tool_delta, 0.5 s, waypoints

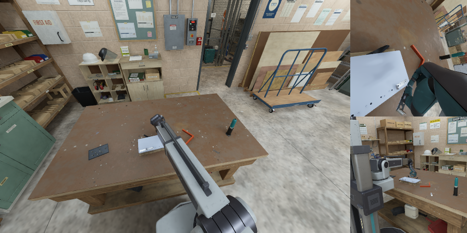R -58 771 572, -2 91 -41, 74 29 61, 0, tips 18 41 103, 20 53 102, 7 32 72, -8 30 65, -17 31 59. Base. Camera 872, 0 67 74, 100 0 0

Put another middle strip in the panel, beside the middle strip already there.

R531460529467525541500t500502498i501497498m500500501r500500499l501500501 B500500500
